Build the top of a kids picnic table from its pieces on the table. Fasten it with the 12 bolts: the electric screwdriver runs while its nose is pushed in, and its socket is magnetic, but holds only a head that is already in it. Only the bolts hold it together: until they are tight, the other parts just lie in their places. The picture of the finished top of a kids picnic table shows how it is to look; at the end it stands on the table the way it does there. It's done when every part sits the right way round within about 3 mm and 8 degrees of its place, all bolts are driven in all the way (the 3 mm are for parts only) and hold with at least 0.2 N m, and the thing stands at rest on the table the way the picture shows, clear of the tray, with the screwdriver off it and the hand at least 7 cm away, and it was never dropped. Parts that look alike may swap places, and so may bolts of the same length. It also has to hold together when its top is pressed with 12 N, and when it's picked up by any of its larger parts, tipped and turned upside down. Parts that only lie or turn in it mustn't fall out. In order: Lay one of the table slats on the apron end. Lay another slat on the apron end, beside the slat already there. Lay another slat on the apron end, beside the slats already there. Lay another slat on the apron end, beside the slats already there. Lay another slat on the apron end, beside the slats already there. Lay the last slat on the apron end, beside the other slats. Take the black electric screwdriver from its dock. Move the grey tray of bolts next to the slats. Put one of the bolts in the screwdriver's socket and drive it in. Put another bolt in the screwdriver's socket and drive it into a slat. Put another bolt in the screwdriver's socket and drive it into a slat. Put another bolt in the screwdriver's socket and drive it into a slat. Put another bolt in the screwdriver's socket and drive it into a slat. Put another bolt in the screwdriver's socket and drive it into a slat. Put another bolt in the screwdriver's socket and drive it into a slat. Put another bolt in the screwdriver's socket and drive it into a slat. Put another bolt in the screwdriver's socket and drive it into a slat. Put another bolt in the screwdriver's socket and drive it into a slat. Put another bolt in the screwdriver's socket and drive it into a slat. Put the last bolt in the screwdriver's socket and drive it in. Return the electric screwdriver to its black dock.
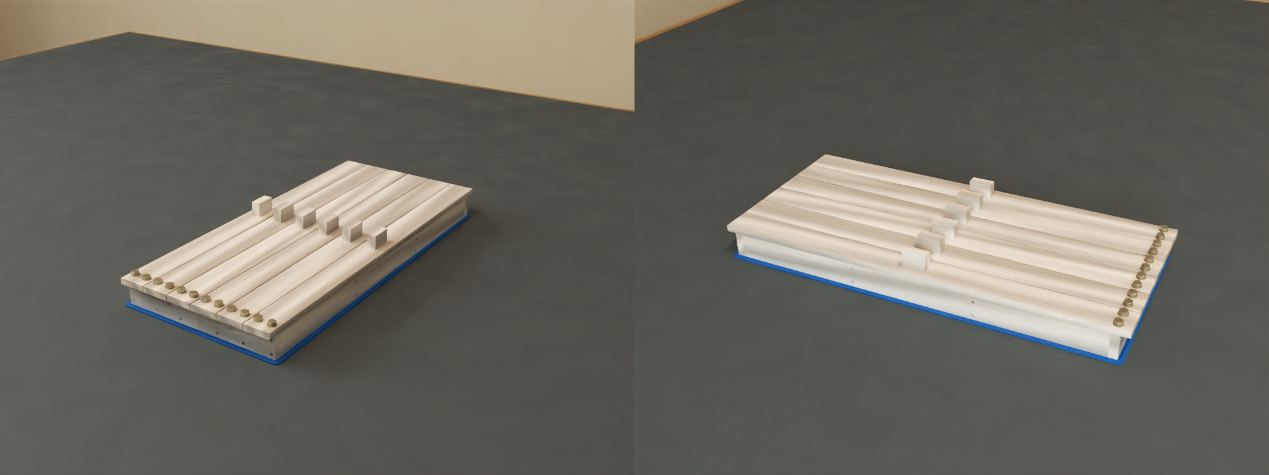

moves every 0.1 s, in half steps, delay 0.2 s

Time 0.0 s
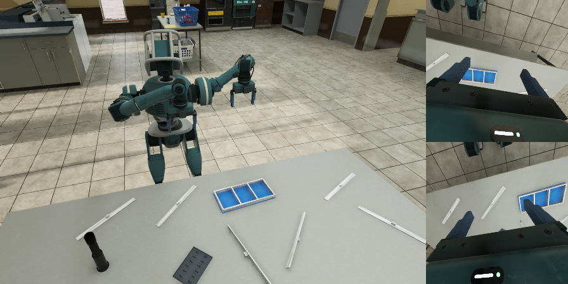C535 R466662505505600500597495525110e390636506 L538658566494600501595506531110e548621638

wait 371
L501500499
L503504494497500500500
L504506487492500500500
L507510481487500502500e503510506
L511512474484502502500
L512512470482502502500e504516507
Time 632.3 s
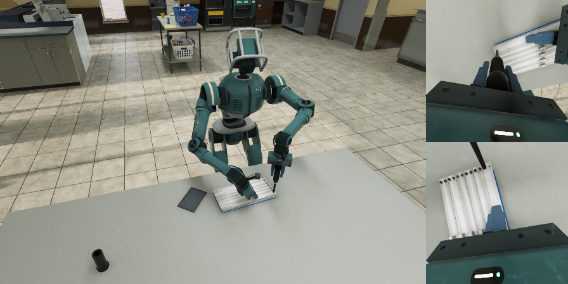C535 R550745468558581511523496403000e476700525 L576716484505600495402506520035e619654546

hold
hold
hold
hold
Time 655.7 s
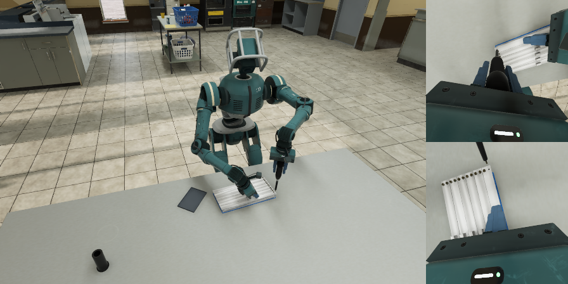C535 R551742467557581511523497403000e480702526 L577707481505600496402506520035e616651546

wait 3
L500500500
L500506500
L501512501
L500516500
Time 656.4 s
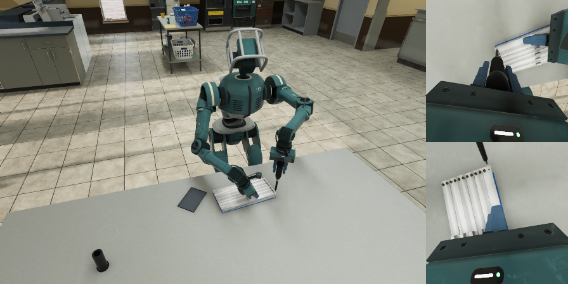C535 R551742467557581511524497403000e480702526 L577707481505600496402506520035e616651546

L500516500
L500514500
L500512500
L500508500
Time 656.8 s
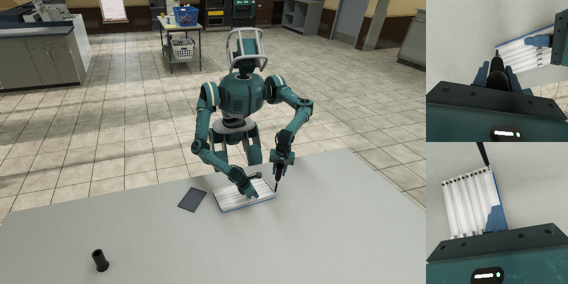C535 R551742467557581511524497403000e480702526 L577711481505600496402506520035e616652546

hold
hold
hold
hold
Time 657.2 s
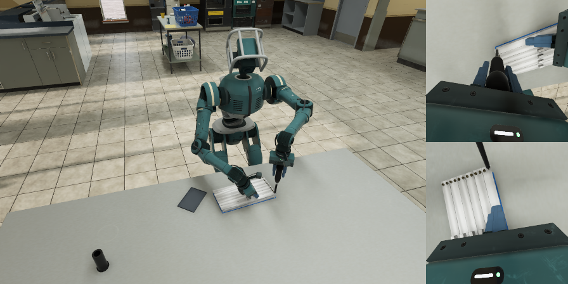C535 R551742467557581511524497403000e480702526 L577713481505600496402506520035e616653546

hold
hold
L500498500
L500500500
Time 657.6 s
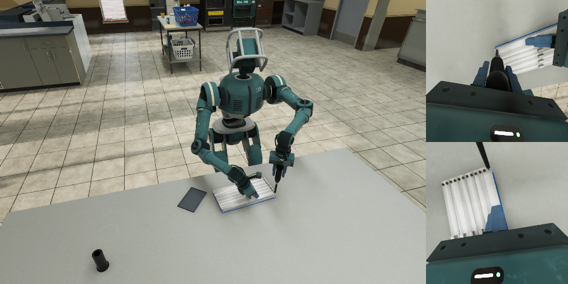C535 R551742467557581511524497403000e480702526 L577713481505600496402506520035e616653546

L500502500
L500506500
L500508500
L500510503
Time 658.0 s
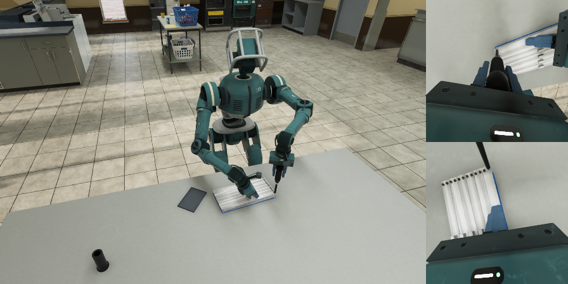C535 R551742467557581511524497403000e480702526 L577713481505600496402506520035e616654546

L500516503
L501516501
L501516501
hold
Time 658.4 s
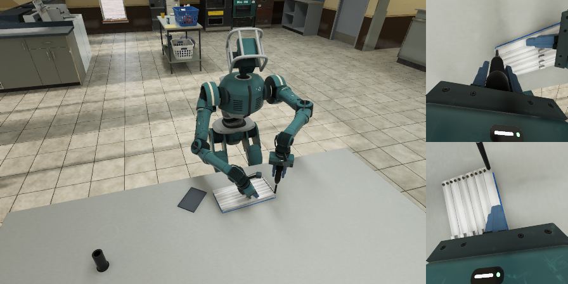C535 R551742467557581511524497403000e480702526 L577714481505600495402506520035e617654546

R500504500
R499508501
R499514501
R497514500
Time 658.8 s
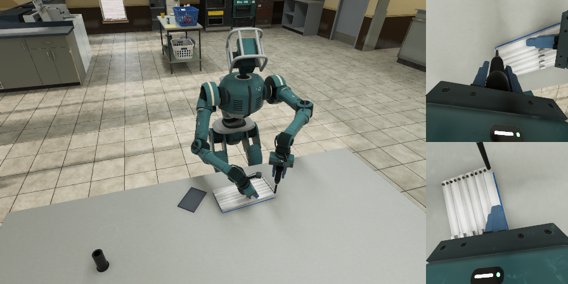C535 R551743467557581511524497403000e480702526 L577715481505600495402506520035e617655546

R499514501
R499510501
L499514501
hold
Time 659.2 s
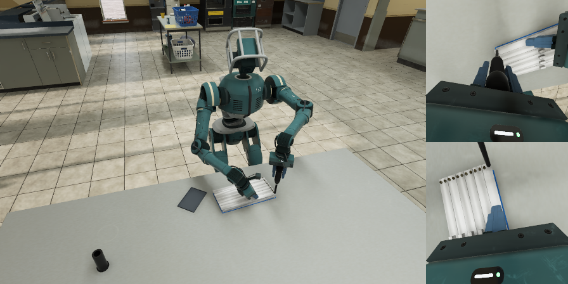C535 R550745467557581511524496403000e479703526 L577715481505600495402506520035e617655546

hold
R499510501
L501514501
hold
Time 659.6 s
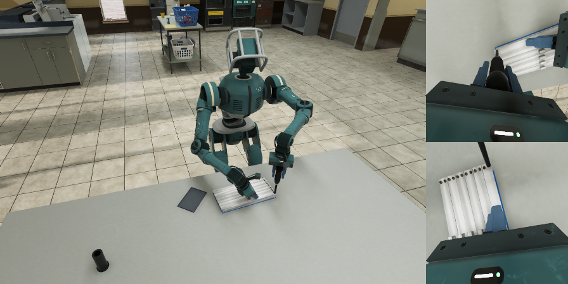C535 R550745467558581511523496403000e479703527 L577715481506600495402506520035e617655546

hold
hold
hold
hold
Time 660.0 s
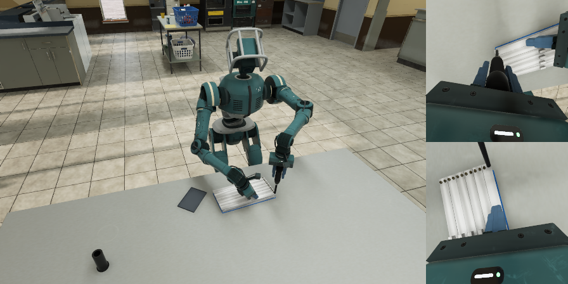C535 R550745467558581511523496403000e479703527 L577715481505600495402506520035e617655546

hold
hold
L499514501
hold
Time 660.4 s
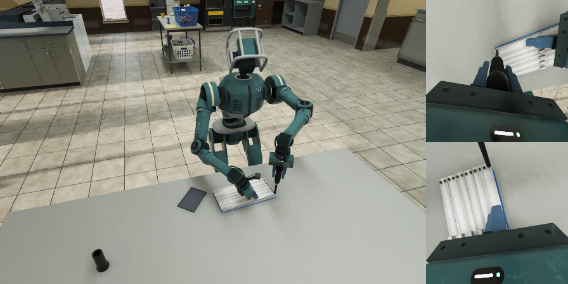C535 R550745467558581511523496403000e479703527 L577715481505600495402506520035e617655546

hold
hold
L501514501
hold
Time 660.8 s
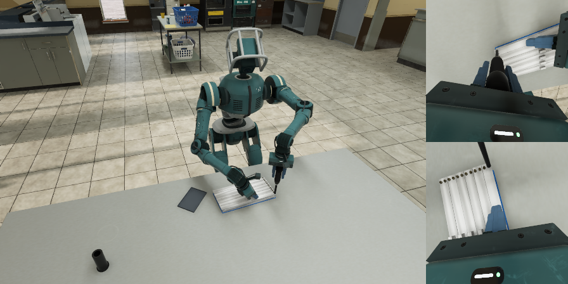C535 R550745467558581511523496403000e479703527 L577715481505600495402506520035e617655546

hold
hold
hold
hold
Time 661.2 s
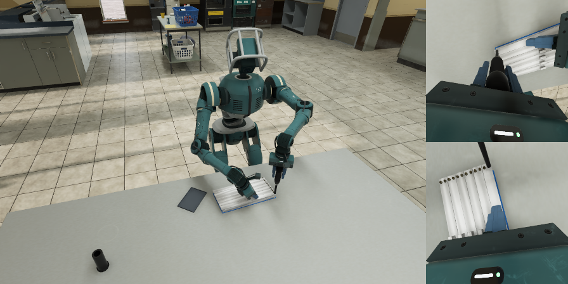C535 R550745467558581511523496403000e479703527 L577716481505600495402506520035e617655546

hold
hold
hold
hold
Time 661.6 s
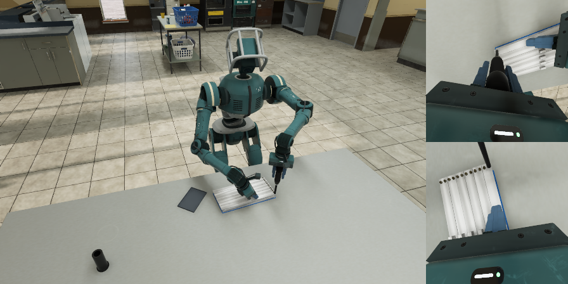C535 R550745467558581511523496403000e479703527 L577716481505600495402506520035e617655546

hold
hold
hold
hold
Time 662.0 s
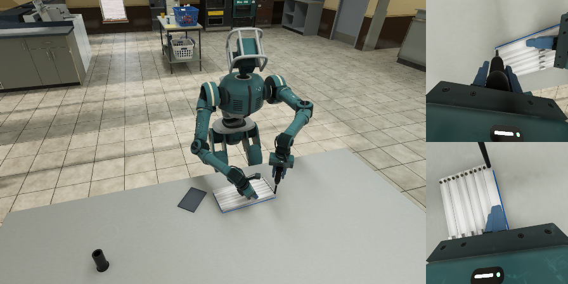C535 R550745467558581511523496403000e479703527 L577716481505600495402506519035e617655546

hold
hold
hold
hold
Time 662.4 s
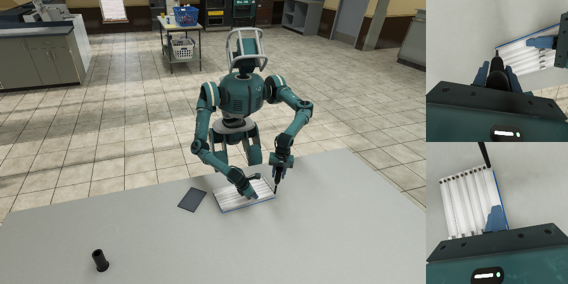C535 R550745467558581511523496403000e479703527 L577716481505600495402506520035e617655546

hold
hold
hold
hold
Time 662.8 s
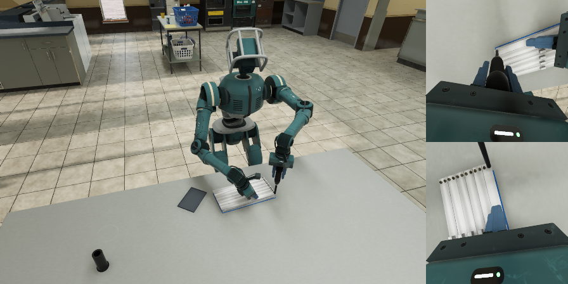C535 R550745467558581511523496403000e479703527 L577716481505600495402506520035e617655546

hold
hold
hold
hold
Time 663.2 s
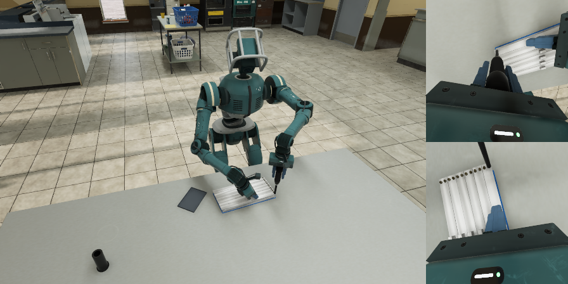C535 R550745467558581511523496403000e479703527 L577716481505600495402506520035e617655546

hold
hold
hold
hold
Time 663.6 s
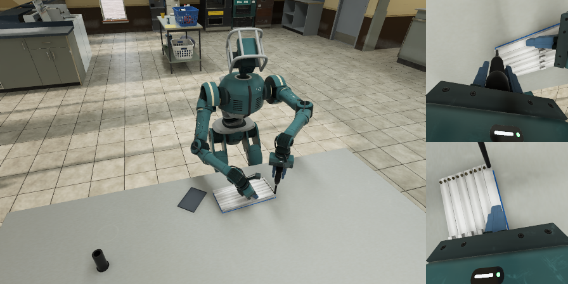C535 R550745467558581511523496403000e479703527 L577716481505600495402506520035e617655546

hold
hold
hold
hold
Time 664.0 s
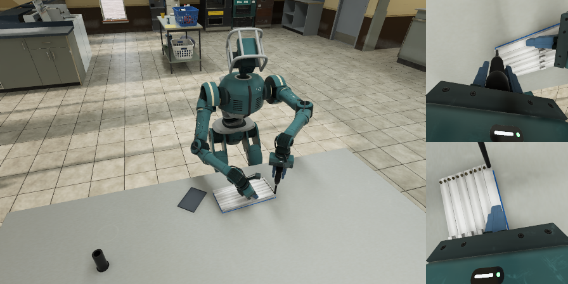C535 R550745467558581511523496403000e479703527 L577716481505600495402506520035e617655546

hold
hold
hold
hold
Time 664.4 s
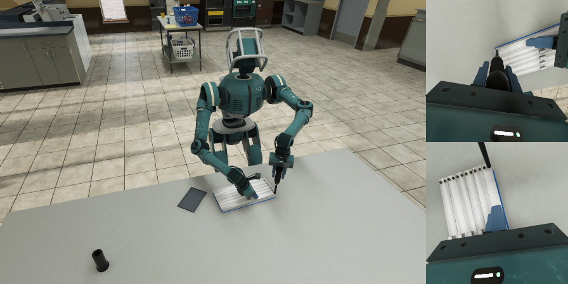C535 R550745467558581511523496403000e479703527 L577716481505600495402506520035e617655546

hold
hold
hold
hold
